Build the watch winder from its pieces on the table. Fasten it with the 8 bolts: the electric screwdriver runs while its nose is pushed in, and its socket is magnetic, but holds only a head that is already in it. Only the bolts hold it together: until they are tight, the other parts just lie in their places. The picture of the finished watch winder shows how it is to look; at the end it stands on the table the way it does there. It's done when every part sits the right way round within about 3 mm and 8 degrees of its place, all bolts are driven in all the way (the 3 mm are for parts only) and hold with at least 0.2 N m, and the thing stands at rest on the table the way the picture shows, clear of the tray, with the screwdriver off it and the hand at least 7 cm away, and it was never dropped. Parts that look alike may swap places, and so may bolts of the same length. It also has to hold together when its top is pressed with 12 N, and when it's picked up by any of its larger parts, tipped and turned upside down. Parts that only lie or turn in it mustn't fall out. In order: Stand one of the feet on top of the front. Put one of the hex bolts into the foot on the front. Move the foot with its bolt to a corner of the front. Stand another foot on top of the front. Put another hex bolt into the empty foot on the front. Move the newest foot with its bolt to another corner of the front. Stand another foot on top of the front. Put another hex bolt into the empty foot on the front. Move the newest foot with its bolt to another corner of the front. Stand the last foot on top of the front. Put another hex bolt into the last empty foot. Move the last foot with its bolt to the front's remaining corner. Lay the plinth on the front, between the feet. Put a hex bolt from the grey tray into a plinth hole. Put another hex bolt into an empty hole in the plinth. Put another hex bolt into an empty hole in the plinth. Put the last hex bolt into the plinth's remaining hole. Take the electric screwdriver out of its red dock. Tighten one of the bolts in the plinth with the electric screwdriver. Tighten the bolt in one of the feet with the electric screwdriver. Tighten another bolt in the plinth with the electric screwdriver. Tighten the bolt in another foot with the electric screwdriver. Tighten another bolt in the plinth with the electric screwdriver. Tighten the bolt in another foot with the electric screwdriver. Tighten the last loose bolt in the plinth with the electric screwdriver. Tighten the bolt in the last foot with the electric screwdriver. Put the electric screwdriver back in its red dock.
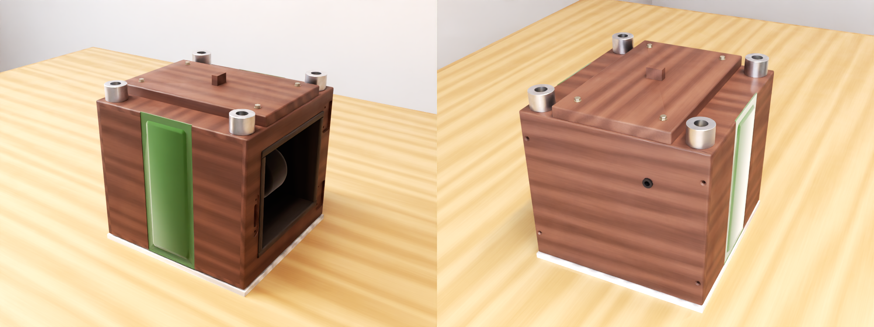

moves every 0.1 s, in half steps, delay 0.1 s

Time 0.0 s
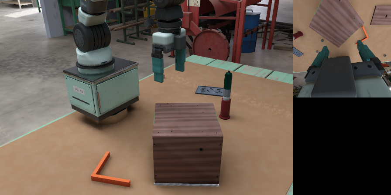C528 R508580439500600500433500426094e462483494

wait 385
R501500503500502500500
R504502508500508500500
R508510520500516500500
R512528536500528500500
R517546551500538500460
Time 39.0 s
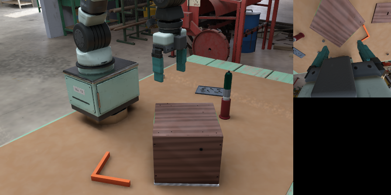C528 R509581441500600500429500430094e462482495

R522562566498546499460
R523570570494548498460
R523572570489546494460
R524572569482542491465
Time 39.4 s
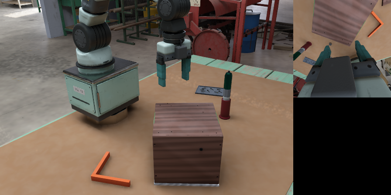C528 R513593453500600498411499455073e467483498

R522570566477536494500
R522572566472532494500
R520564554472524494500
R519560552474520495500
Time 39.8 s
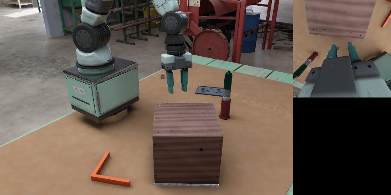C528 R518608467503598482402499481038e477485507

R518558549474516497500
R516560549472512496500
R517560547469508497500
R517564547467504498500
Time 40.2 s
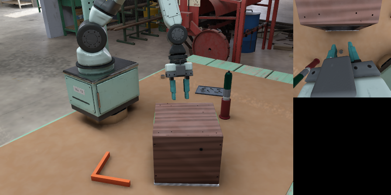C528 R522621478502593463400500493038e495495530

R520574550462500499500
R519576547463500497500
R516568542467500496500
R511560534475500497500
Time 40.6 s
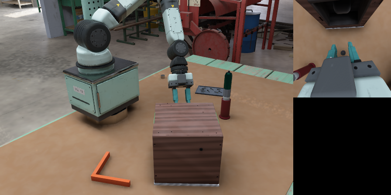C528 R525636488503580440400500495038e505523567

R507554526483498500500
R503538516491500501500
R501524509496500500500
R501512503
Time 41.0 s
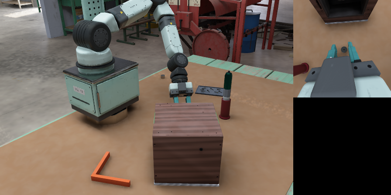C528 R527647493503571430400500495038e503543583

hold
hold
hold
hold
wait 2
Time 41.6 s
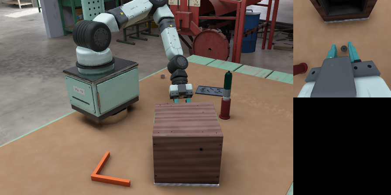C528 R527648494503571429400500495038e503545584

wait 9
R498504499
R498512499
R498524499
R498534499
R500538500
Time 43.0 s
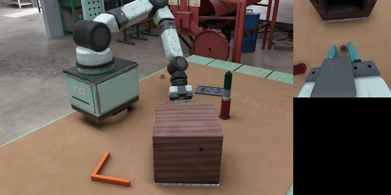C528 R527651493503571429400500495038e503548584

R500534500
R500524500
R500516500
R500508500
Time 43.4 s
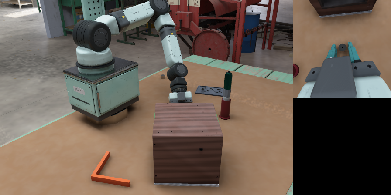C528 R527658493503571429400500495038e505554584

R498504499
hold
R500500500500500500462
hold
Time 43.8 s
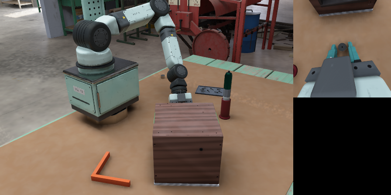C528 R527659493503571429400500495038e505555584

hold
hold
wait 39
R498494499
R498484499
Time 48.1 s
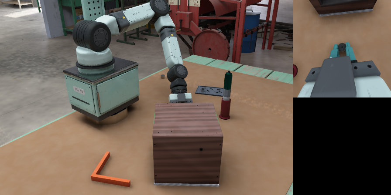C528 R527659493503571429400500495025e505555584

R499464497502500501500
R502440494506504500500
R501420485515510499500
R497410473525518501500
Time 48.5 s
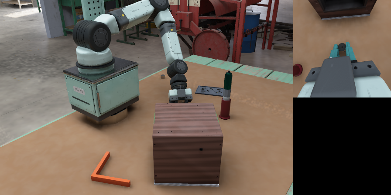C528 R527651493503572431400500496025e505547582

R492408463534524500500e511328344
R491412456539528498500
R493416450543530495500
R492422448546530491500
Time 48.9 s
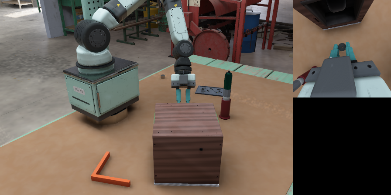C528 R525633486494586449401500511025e506513553

R492428446547532488500
R492436446546532485500
R492444448544532484500
R492448448546532481500
